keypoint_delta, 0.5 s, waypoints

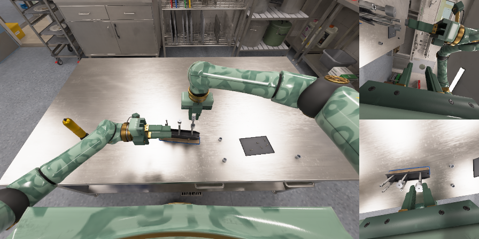R 59 479 351, -3 100 -1, 100 3 0, 18. L -42 435 251, 100 -1 0, -1 -100 0, 33. Base. Head 0 55. Camera 1432, 0 82 57, 100 0 0

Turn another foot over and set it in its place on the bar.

R496506500525501500491499500 L500500500 B500500500
